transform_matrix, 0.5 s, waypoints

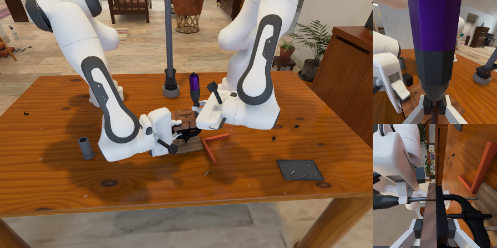R 479 24 133, -40 92 0, 0 0 -100, 34. L 442 96 207, -47 -87 -11, -88 47 9, 11. Camera 1118 3 669, -78 6 -63, 7 100 1
right matrix: 0.916 -0.003 -0.400 0.479 0.400 -0.002 0.916 0.024 -0.003 -1.000 -0.001 0.133; gripper: 0.034
left matrix: 0.025 -0.880 -0.475 0.442 -0.134 0.468 -0.874 0.096 0.991 0.085 -0.106 0.207; gripper: 0.011

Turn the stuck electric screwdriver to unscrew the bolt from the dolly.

right matrix: 0.916 -0.003 -0.401 0.479 0.401 -0.001 0.916 0.025 -0.003 -1.000 0.000 0.134; gripper: 0.000
left matrix: 0.069 -0.987 -0.143 0.442 -0.112 0.135 -0.984 0.095 0.991 0.084 -0.101 0.207; gripper: 0.000
